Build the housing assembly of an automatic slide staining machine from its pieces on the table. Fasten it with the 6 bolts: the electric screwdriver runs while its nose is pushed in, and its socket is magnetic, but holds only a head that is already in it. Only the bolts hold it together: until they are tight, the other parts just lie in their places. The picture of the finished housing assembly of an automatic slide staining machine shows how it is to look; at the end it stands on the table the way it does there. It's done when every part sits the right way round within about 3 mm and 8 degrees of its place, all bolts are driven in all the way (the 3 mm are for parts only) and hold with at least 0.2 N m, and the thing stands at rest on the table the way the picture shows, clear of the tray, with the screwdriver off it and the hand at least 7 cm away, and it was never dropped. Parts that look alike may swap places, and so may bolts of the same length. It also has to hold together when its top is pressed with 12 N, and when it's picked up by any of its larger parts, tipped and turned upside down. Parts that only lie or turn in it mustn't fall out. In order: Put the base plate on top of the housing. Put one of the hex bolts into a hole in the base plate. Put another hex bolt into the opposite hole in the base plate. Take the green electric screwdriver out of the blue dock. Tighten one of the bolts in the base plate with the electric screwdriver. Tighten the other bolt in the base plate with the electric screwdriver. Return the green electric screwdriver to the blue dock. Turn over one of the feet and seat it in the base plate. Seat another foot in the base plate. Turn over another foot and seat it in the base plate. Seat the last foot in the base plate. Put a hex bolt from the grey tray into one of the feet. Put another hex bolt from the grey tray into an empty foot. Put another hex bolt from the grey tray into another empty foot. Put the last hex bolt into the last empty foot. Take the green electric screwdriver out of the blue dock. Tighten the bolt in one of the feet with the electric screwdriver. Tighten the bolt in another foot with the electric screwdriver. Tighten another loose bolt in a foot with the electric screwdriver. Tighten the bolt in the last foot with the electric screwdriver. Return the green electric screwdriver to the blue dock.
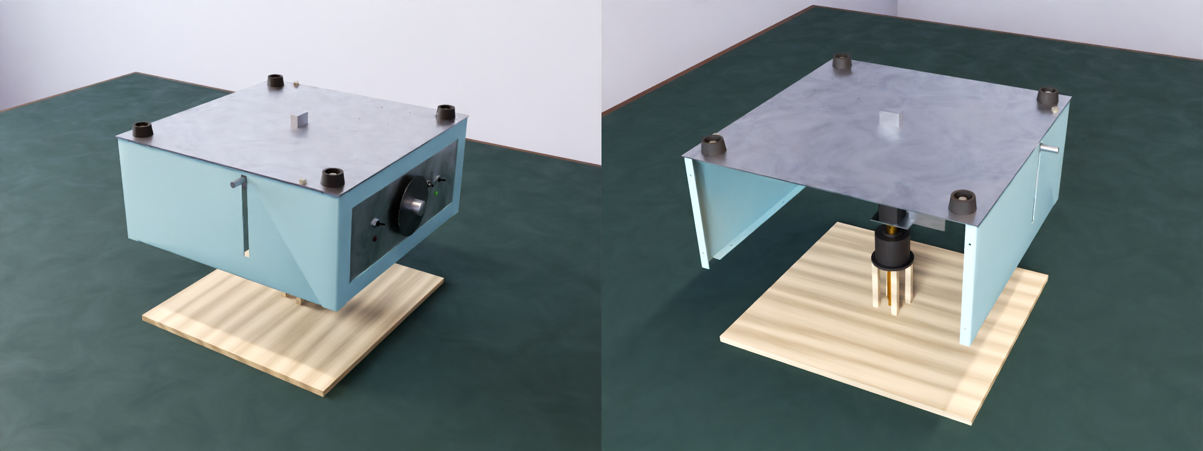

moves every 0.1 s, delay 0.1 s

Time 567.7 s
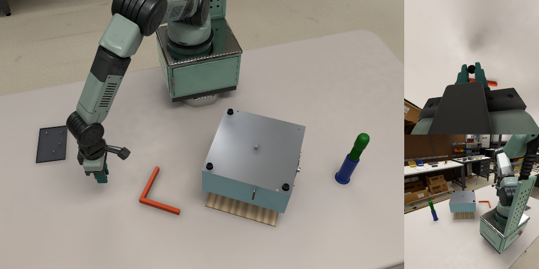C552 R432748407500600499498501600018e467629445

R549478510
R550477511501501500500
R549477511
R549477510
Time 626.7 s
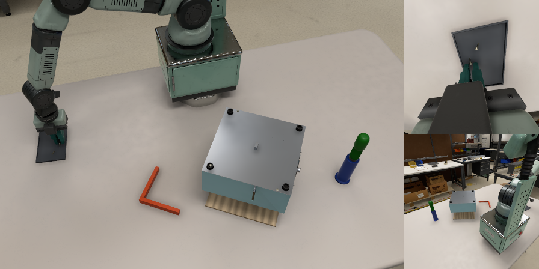C552 R380770457500600500401500484009e415643484

hold
hold
hold
hold
hold
hold
hold
hold
R500500500500500500491
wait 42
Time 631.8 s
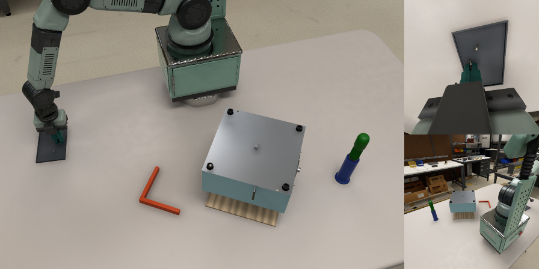C552 R380770457500600500401500484005e415643484

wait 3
R500498500
R501494499
R506486498500502500500
R513479497500504500500
R524473495501506500500
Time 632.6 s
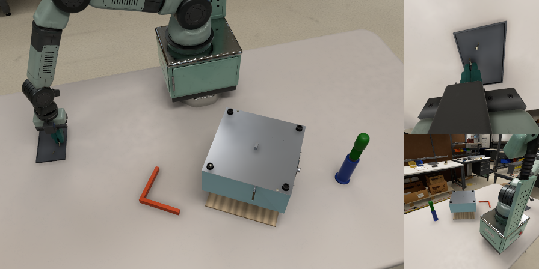C552 R381768456500600500401500485005e416640484

R534472493501509499500
R542474492501512499500
R548476492502515499500
R552479491504516500500
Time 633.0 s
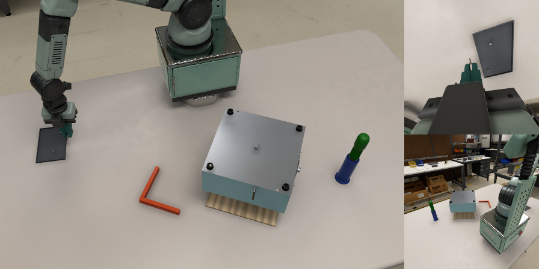C552 R393757454500600500400500498005e425628480

R552482491506517499500
R553482492509518498500e539481478
R555482494511519497500
R555482496512520496500
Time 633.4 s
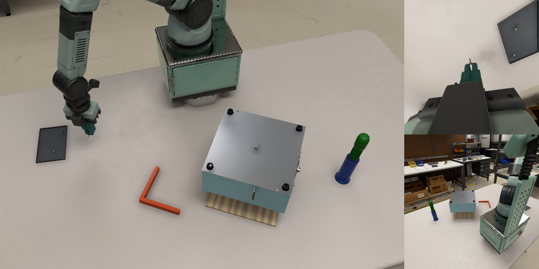C552 R415749450502600508402500522005e441618471

R554483496512520494500
R553482495513520493500
R554481494514520492500
R555481493514520490500
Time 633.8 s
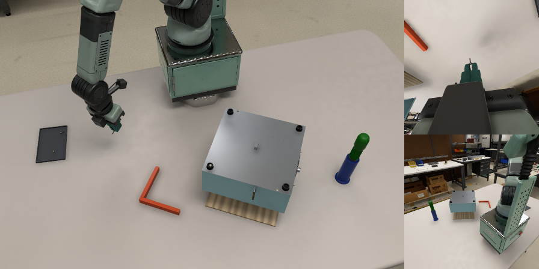C552 R437741449513596523413500549005e455613465

R557482491513520489500
R556482491512519488500
R556481492511519487500
R557480492510518487500
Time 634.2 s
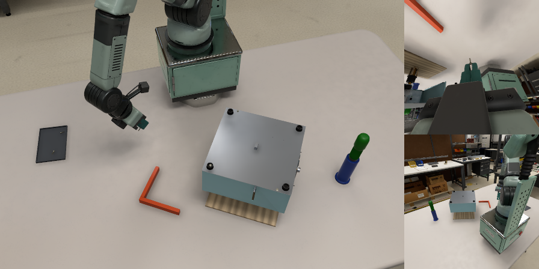C552 R460733445534588534430500571005e462612461

R558480492510517486500
R556481494508514486500
R556481497507513486500
R555481503506510488500
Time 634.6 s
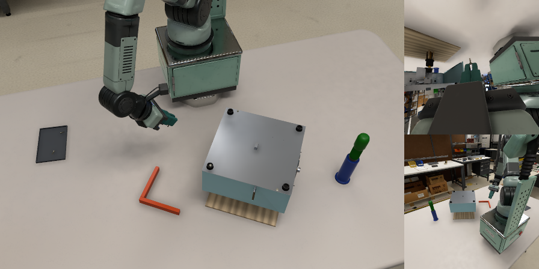C552 R484725443557574535448500585005e465611461

R556481508506508488500
R553483514504505490500
R550484519503503491500
R544485522502501493500
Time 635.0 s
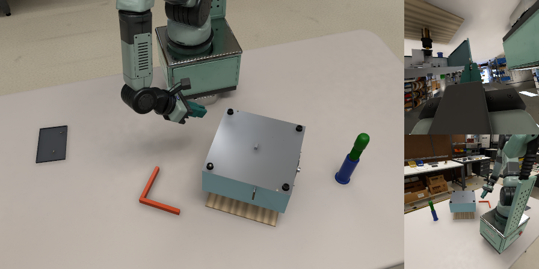C552 R506718446572561533458499591005e469609462

R536486522502500495500
R524491517
R515494511
R507498505
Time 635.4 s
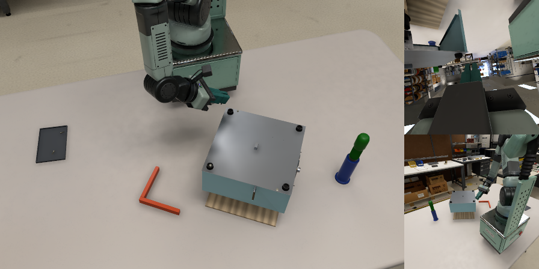C552 R522712454576555534459500591005e474605465

R503499502
hold
hold
hold
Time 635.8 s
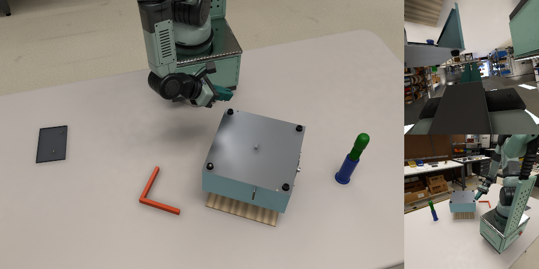C552 R524712456576555534459500591005e475604466

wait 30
R502501498
R504502494
R506503489
R507504486
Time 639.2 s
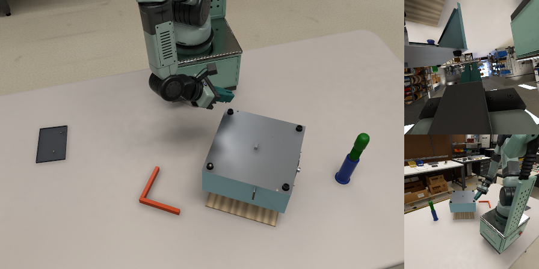C552 R525712454576555534459500591005e475604465

R507506487
R506507490
R504506495
R501505498
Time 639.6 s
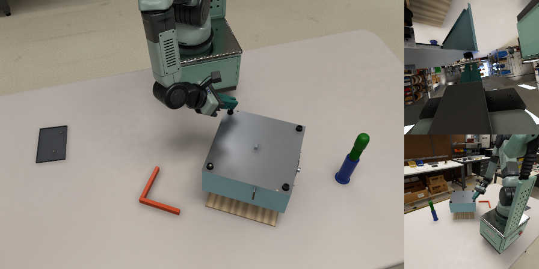C552 R527715449576555535459500591005e476607462

hold
R499501499
R500501500
R501502500
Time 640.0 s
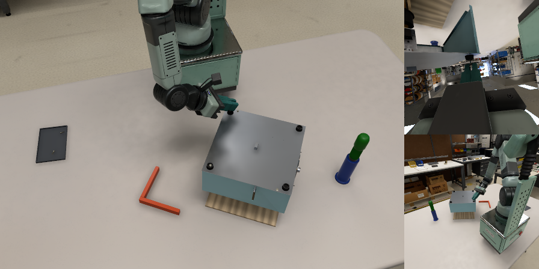C552 R527716449576555534459500591005e475608460

hold
R501501499
hold
R501500500
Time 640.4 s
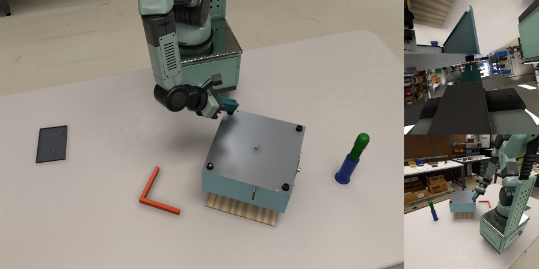C552 R528716449576555535459500591005e475609460

R500500501
R500500502
hold
R500500501501500499500
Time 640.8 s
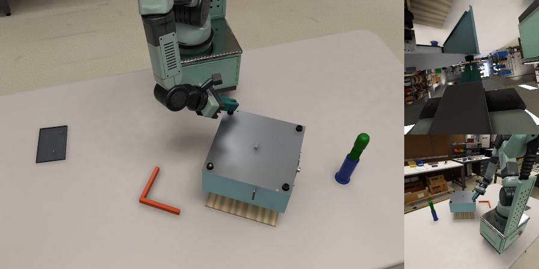C552 R528716449576555534459500591005e475609460

R499500500502500496500
R499500499503500492500
R498500498504500490500
R498500499505500490500
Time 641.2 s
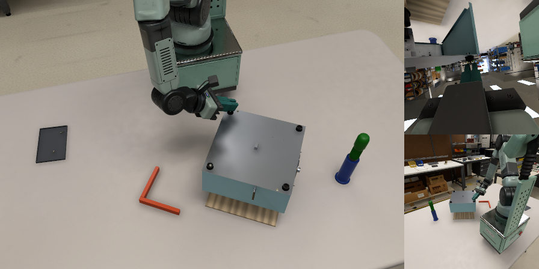C552 R527716449580548536459500591005e473611458

R498500499505500490500
R498500499504500491500
hold
R500500500501500498500
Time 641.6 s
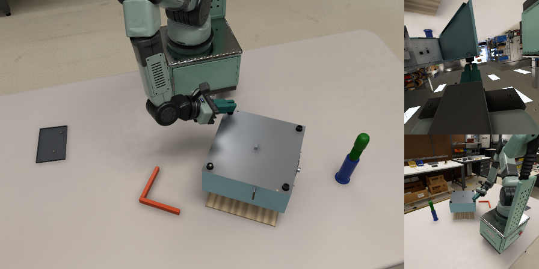C552 R526716449586535538459500591005e468618453

hold
hold
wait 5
R500501500500500499500
hold
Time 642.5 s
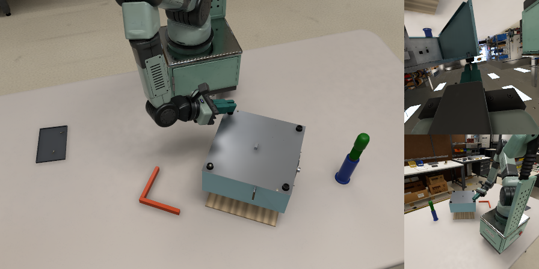C552 R526716449586534538459500591005e467619452

R499501500501500499500
R499501500
R500502500
hold
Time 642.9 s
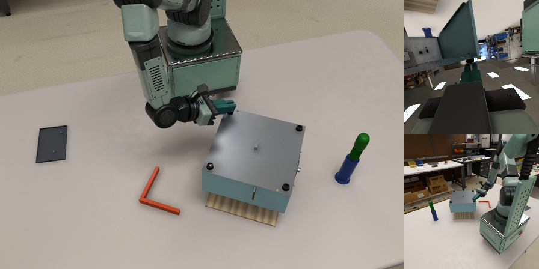C552 R526716449586533539459500591005e466620452

hold
hold
hold
hold
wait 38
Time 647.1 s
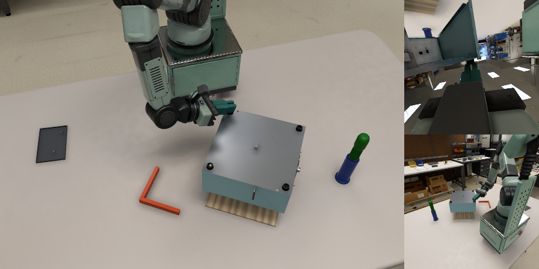C552 R526717449586533539459500591005e466620452

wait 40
R500500500500500500514
R500500500500500500507
hold
hold
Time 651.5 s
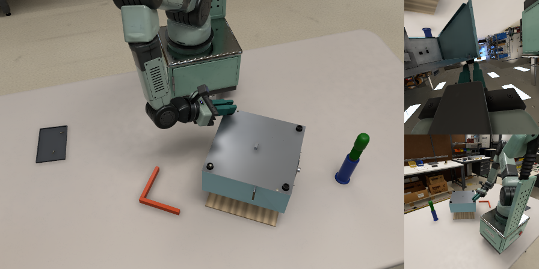C552 R526717449586533539459500591016e466620452

R500498500
R499496500
R496493497499500500500
R490490493499500502500
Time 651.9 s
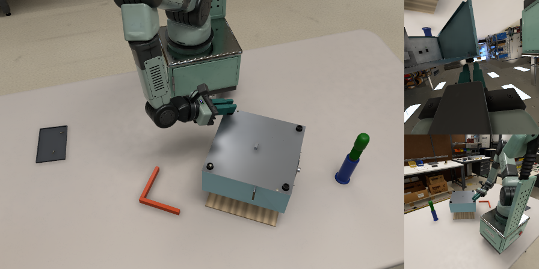C552 R526716449586533539459500591012e466620452

R479490489498499505500
R467492487496499508500
R456499487495498511508
R450506489494496513500
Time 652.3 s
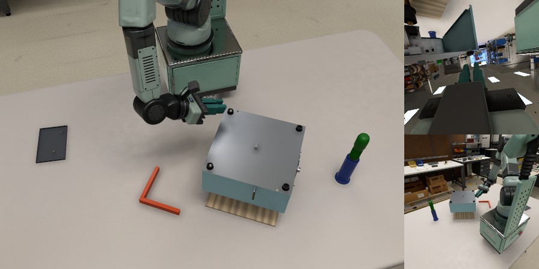C552 R516712444583542538458500591012e467615456

R446513493492494515500
R444517498491493517500
R442519501490492518500
R441520502490491518500e495495508
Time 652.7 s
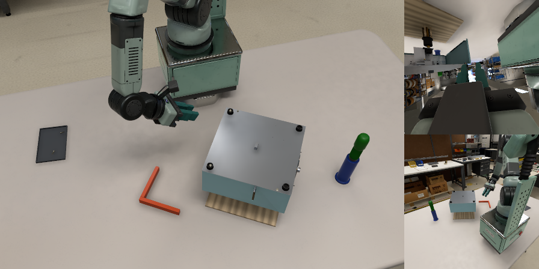C552 R494717442568562538451500587020e466612460

R441521502489491518500
R440522502488490518500
R441520501487489517500
R440519500487489517500
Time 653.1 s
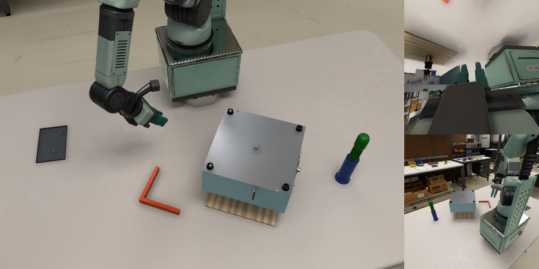C552 R470726443546582534440500580020e464610463

R441519500487489516500
R441519501487489515500
R440519502486489514500
R442518502486489513500
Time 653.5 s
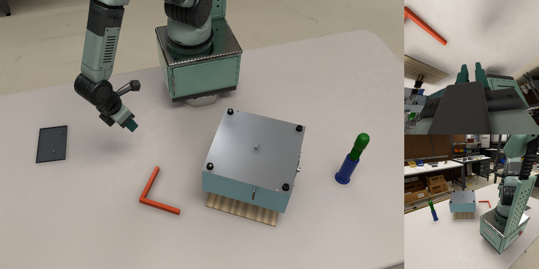C552 R445733443523595523429500570020e460610465

R444517502487489511500
R443517502488489510500
R445517502490489508500
R445518502492489506500
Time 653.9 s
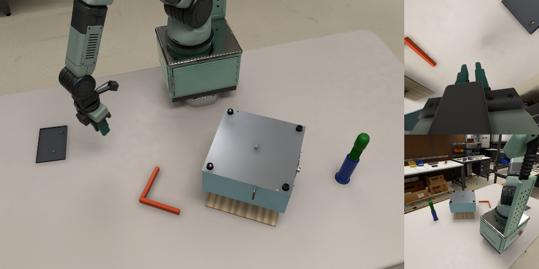C552 R422740444506600508419501559020e451612469

R446518502494490504500
R446519502496491503500
R446521503498492502500
R448523503499492501500
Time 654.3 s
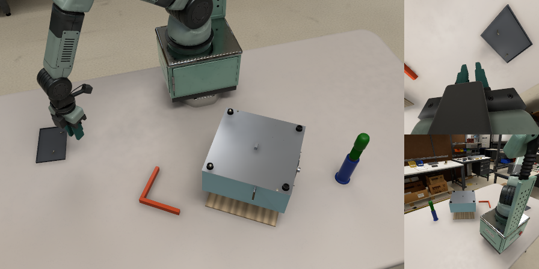C552 R400748445501600501412500547020e437620472

R454524504499493500500
R461525503499495500500
R472523502500496501500
R483517501
